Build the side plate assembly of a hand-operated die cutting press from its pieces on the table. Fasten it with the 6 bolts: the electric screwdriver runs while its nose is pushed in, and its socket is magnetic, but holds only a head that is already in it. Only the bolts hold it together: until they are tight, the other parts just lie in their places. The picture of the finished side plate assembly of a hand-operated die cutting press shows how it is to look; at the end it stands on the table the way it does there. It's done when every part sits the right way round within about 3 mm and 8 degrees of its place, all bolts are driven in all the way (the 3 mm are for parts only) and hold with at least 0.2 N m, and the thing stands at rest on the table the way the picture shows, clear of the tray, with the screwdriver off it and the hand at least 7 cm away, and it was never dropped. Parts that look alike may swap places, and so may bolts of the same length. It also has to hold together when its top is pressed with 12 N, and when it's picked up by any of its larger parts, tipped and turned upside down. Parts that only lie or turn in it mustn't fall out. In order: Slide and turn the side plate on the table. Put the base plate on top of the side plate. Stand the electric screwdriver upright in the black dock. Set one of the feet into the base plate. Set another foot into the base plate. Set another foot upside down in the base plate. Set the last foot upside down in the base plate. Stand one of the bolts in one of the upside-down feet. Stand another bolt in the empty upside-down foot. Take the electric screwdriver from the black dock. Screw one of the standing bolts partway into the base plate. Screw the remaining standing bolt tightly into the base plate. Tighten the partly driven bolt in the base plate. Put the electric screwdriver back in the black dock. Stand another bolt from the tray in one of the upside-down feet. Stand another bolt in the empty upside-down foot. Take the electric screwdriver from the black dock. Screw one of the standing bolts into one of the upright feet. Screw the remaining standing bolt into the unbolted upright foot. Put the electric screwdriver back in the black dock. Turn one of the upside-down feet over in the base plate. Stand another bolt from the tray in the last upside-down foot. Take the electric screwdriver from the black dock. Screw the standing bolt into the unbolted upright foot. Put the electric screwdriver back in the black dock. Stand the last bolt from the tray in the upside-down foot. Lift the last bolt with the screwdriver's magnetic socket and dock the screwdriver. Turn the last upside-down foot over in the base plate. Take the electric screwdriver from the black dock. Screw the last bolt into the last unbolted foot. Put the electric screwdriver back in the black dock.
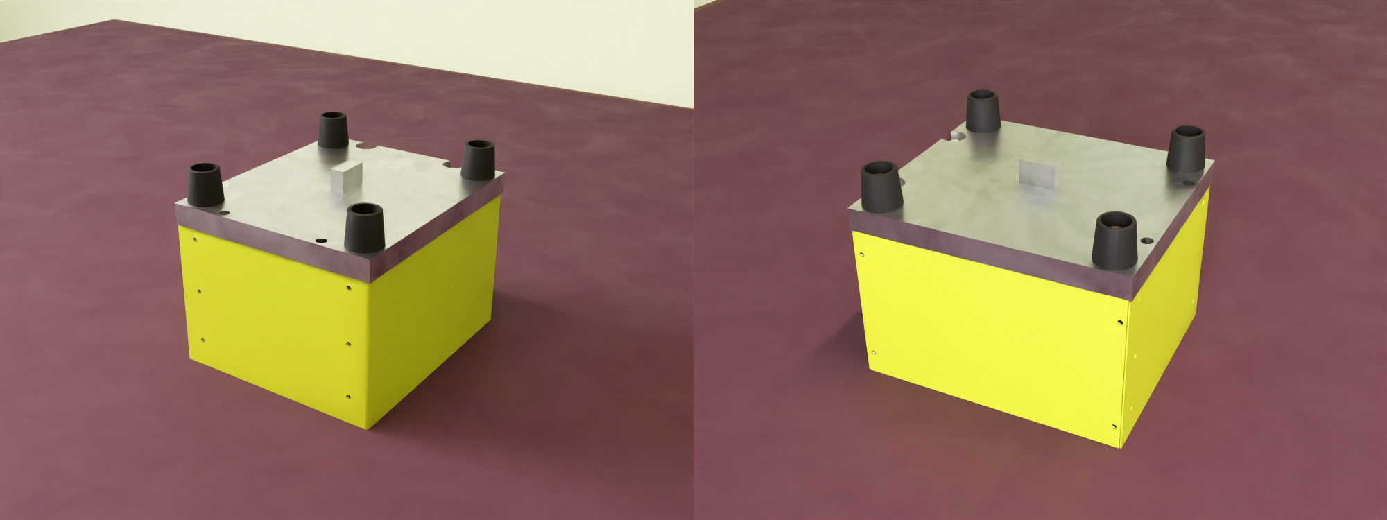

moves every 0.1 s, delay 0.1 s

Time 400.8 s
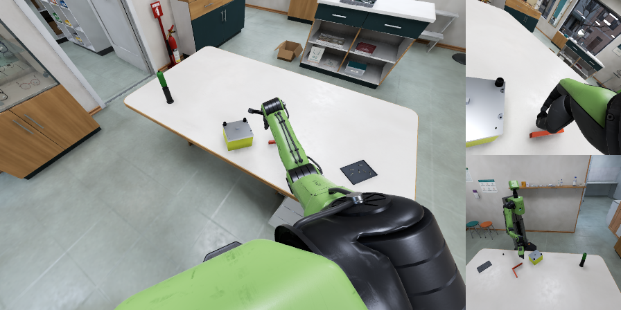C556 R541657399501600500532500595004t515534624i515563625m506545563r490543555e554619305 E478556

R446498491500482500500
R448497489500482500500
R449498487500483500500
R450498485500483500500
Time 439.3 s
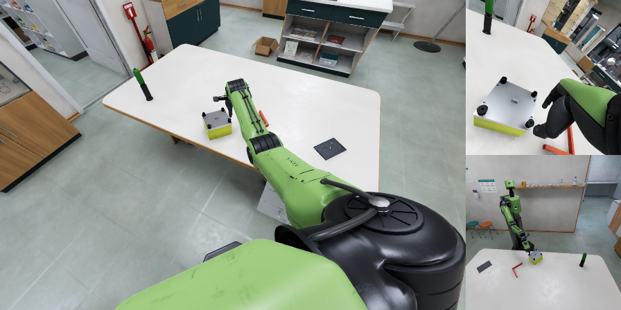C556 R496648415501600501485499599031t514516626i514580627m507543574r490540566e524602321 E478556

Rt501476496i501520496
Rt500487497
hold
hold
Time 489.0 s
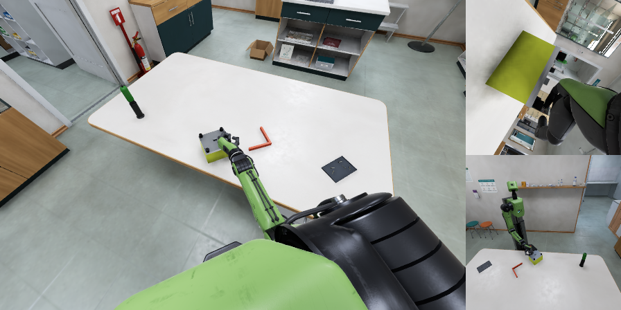C556 R498659385526518595404500527007t518531606i518563608m506543574r490540566e536637266 E478556

hold
Rt500502500i500497500
Rt500505500i500495500
Ri500495500
Ri501495500
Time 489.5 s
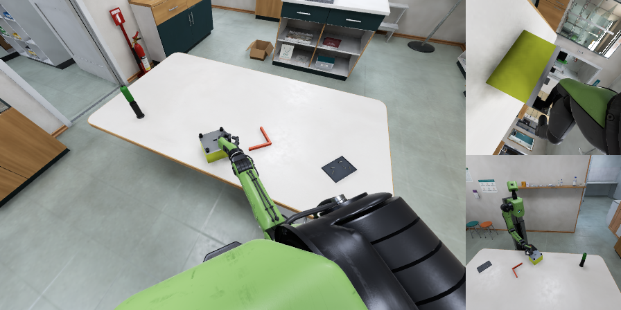C556 R498659385526517595404500527003t518534606i518559608m506543574r490540566e536637266 E478556

Rt500502500i501495500
Ri501495500
Rt500502500i500495500
Rt500503500
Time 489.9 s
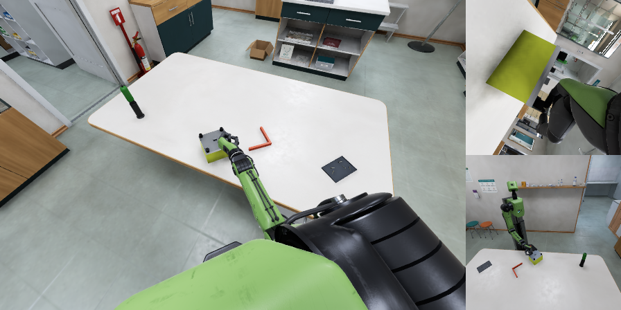C556 R498659385526517595404500527000t518537606i519553608m506543574r490540566e536637266 E478556

Rt500503500
Rt500504500
R499500499t500505500i500499499
R499500498t500501499i501497498
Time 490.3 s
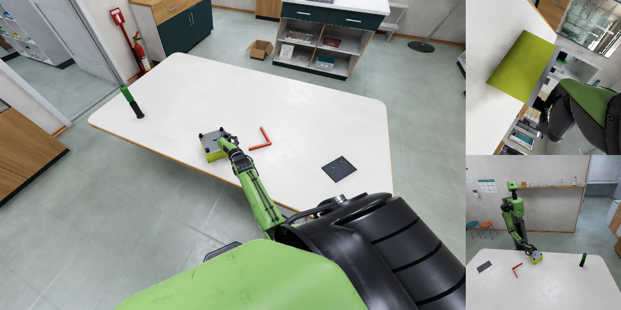C556 R498659385526517595404500527000t518540607i519552609m506543574r490540566e536637266 E478556

R499500496t500501498m500500498r500501498
R499500496m500500497
R499500497m500500497r500500497
R499500498m500500498r500500498
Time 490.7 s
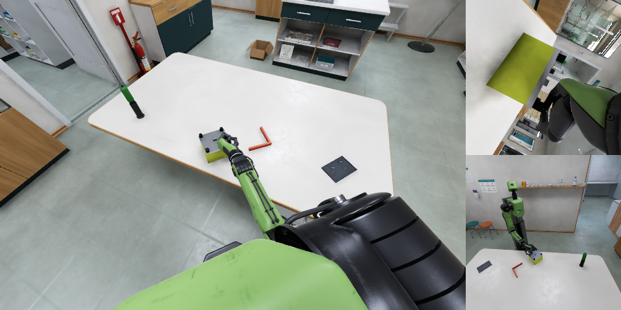C556 R498659384526517595404500527000t517540606i520551608m506543571r490541564e536637265 E478556

R499501498500500500500i500498499
Rm500500499
R500501499
hold
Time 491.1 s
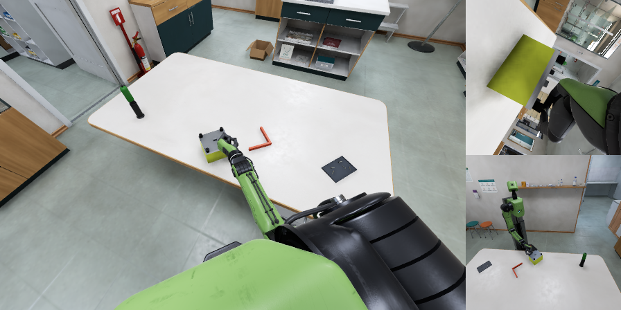C556 R497659383526517595404500526000t517540606i519551608m506543570r490541562e536637264 E478556

R499500499
hold
hold
hold
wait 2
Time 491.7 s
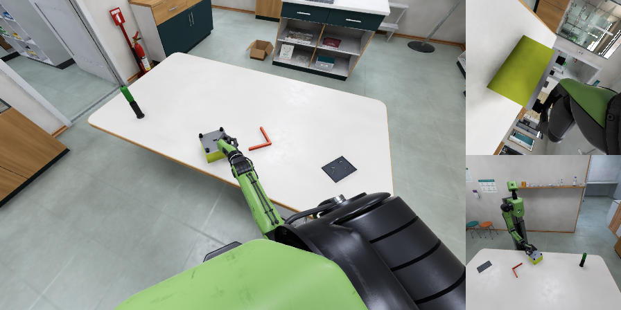C556 R497659383526517595404500526000t517540606i519551608m506543570r490541562e536637264 E478556

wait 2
R500499500
R500497500
R500495500
R500493500498500501500
R500492500495501502500
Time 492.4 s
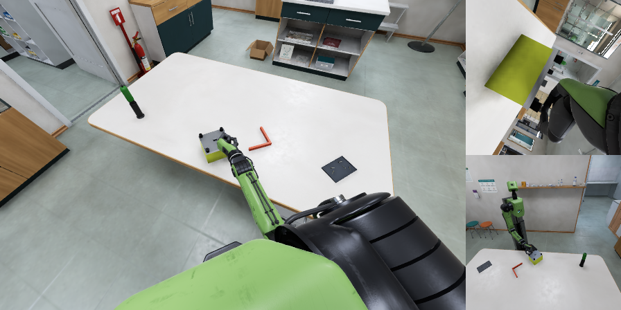C556 R497657383526518595404500526000t517540606i519551608m506543570r490541562e536637264 E478556

R500492500491501503500
R499493499488502504500
R498493499485503505500
R498494498483504505500
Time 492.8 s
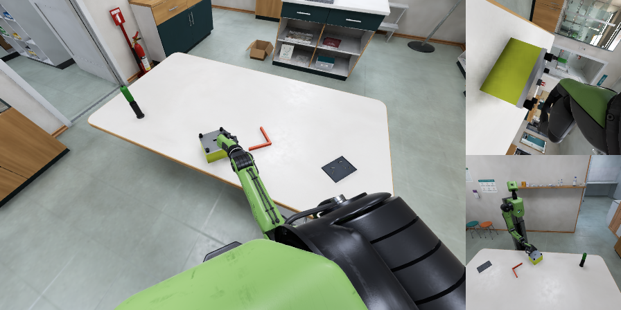C556 R497655382527533591404500529000t517540606i519551608m506543570r490541562e536637265 E478556

R499494498483505505500
R499494497483506506500
R500494497484507507500
R500495497485507507500
